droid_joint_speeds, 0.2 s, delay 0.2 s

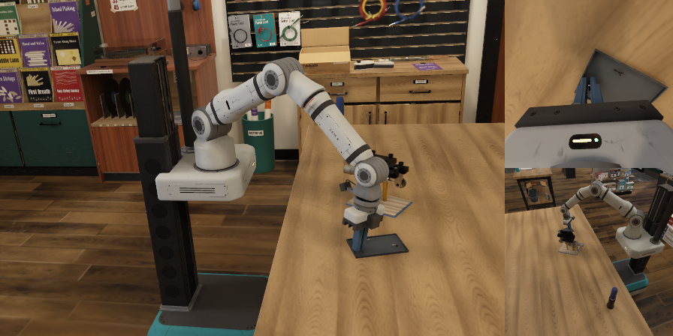R joints 36 56 76 -6 55 11, 553 -389 17, -14 0 -99, 68 72 -10, 6. Torso joints 455. Base. Camera 529 -1617 758, -19 91 -38, 98 18 -7

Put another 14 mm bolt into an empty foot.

[-0.07, -0.05, -0.21, 0.02, 0.52, -0.43, 1.00, 0.000, 0.000, 0.000, 0.00]
